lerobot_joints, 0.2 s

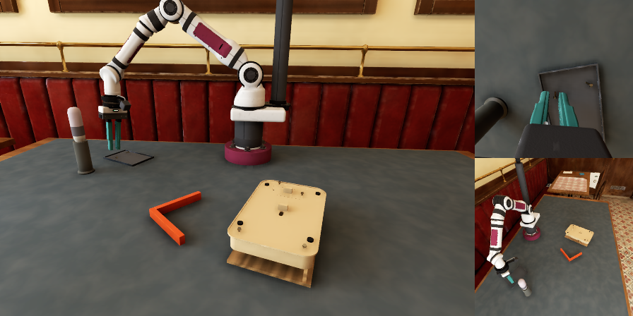R joints 85 47 91 -3 43 28, 60 -468 45, 9 -8 -99, -75 65 -12, 13. Camera 898 12 334, -93 -5 -35, -6 100 1
{"j1.pos": 85.3, "j2.pos": 46.8, "j3.pos": 91.0, "j4.pos": -3.5, "j5.pos": 43.4, "j6.pos": 28.1, "grip.pos": 16}

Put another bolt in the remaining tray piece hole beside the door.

{"j1.pos": 85.0, "j2.pos": 46.7, "j3.pos": 91.4, "j4.pos": -3.3, "j5.pos": 43.0, "j6.pos": 28.4, "grip.pos": 16}
